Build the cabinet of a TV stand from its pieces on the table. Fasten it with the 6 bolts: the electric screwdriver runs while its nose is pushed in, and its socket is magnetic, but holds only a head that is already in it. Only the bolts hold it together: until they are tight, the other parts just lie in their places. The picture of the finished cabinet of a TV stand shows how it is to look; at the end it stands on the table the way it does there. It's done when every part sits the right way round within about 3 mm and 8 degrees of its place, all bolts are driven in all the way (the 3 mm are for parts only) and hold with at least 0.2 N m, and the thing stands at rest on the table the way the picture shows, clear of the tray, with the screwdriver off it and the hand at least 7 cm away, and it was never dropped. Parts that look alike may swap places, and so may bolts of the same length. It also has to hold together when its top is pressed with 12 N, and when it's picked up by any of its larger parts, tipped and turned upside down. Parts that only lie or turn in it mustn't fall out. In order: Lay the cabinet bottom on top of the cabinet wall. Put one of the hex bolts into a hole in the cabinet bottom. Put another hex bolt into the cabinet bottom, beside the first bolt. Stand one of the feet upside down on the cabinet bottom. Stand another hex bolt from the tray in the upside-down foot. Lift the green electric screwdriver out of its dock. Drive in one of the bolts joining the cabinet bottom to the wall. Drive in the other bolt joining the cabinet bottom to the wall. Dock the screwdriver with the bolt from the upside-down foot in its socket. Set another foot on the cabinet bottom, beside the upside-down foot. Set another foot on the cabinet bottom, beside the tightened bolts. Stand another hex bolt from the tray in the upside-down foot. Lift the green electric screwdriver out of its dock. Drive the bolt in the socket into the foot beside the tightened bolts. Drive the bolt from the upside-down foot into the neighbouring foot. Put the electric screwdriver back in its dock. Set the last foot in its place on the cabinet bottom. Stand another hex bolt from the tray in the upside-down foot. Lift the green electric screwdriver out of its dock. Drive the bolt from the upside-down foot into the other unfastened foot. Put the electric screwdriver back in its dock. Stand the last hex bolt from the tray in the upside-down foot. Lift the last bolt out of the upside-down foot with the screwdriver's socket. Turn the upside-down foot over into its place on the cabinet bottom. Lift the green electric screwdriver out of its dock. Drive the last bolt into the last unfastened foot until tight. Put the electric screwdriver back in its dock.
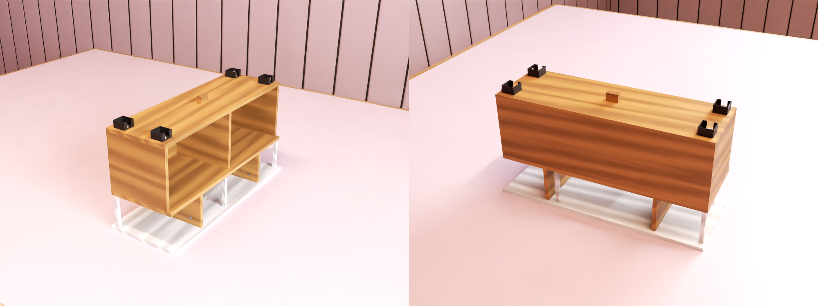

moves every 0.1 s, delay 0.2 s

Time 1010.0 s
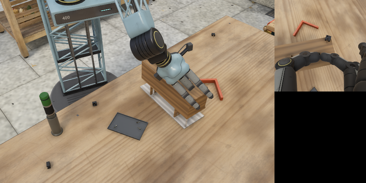C545 R550666431556580523537500407000t500487658i530607670m500509661r470607670e463539491

R514498501492500519500
R514498501492500519500
R514497501492499520500
R514499502492499520500
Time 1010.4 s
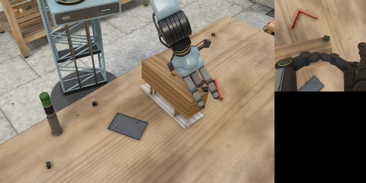C545 R556665431530594513537501407000t500487658i530606671m500509661r470607670e482539505

R514500502492499520500
R514500502492500519500
R514500501492500519500
R513501501492499520500
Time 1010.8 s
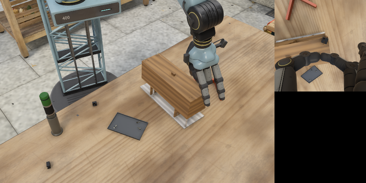C545 R560664432507600504538501407000t500487658i530606671m500509661r470607670e493544513

R514502501493499519500m500495498
R516503501493499518500
R513506500495500513500
R509509501497500508500
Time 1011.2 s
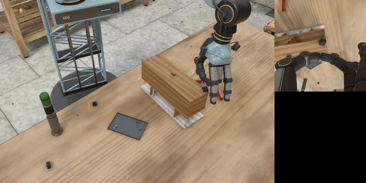C545 R566664431479597493538502407000t500487658i530606671m500509661r470607670e511559520

R503512500498500504500e511517503
R500513500
R500510501
Rm500495497
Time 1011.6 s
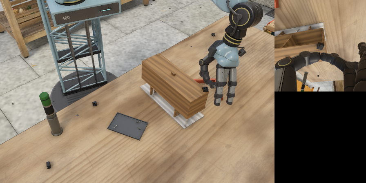C545 R569669432471595490537502407000t500487658i530606671m500509661r470607670e516567521

hold
R500500500
hold
hold
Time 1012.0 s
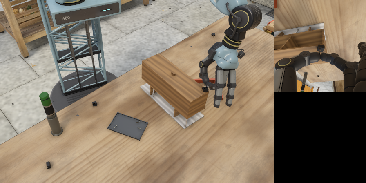C545 R569670432471595490537502407000t500487658i530606671m500509661r470607670e516567521

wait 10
Rt500503499
hold
hold
hold
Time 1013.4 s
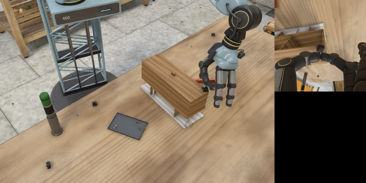C545 R568670432471595490537502407000t500487658i530606671m500509661r470607670e516567521

hold
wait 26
R500500500500500499500
R500500500498500496500
R499499500497500493500
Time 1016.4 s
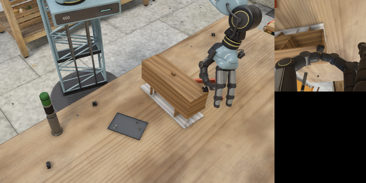C545 R569670432471595490537501407000t500488658i530606671m500509661r470607670e516567521

R498499501496500492500
R498499500496500493500
hold
R500499500499500498500
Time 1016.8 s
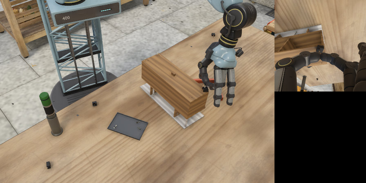C545 R568670432480597486537494407000t500488658i530606671m500509661r470607670e513560525

hold
hold
hold
hold
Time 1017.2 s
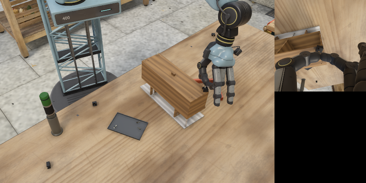C545 R568670432482597484537492407000t500488658i530606671m500509661r470607670e513558525

R499500500
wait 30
Rm500495496
hold
hold
hold
hold
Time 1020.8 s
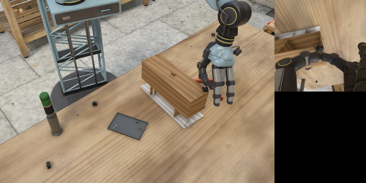C545 R568670431482597484537492407000t500488658i530606671m500509660r470607670e513558525

hold
hold
Rm500495497
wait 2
R500500501
hold
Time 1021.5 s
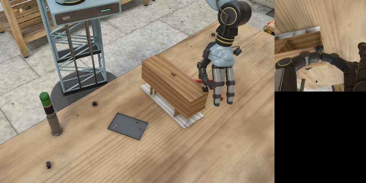C545 R568670432482597484537492407000t500488658i530606671m500509660r470607670e513558525

R499500501
R499500501
R500502501
R500503501
R500503500
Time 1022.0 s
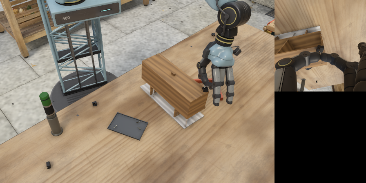C545 R568670432482597484537492407000t500488658i530606671m500509660r470607670e513558526

hold
hold
hold
hold
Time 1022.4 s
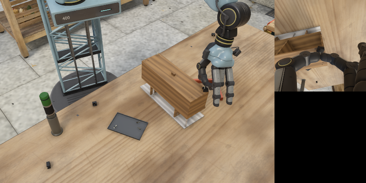C545 R568671432482597484537492407000t500488658i530606671m500509660r470607670e513558526

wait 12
Rm500495498
hold
hold
hold
hold
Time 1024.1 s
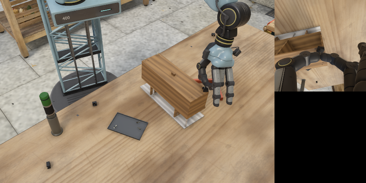C545 R568671432482597484537492407000t500488658i530606671m500509661r470607670e513558526

hold
hold
hold
hold
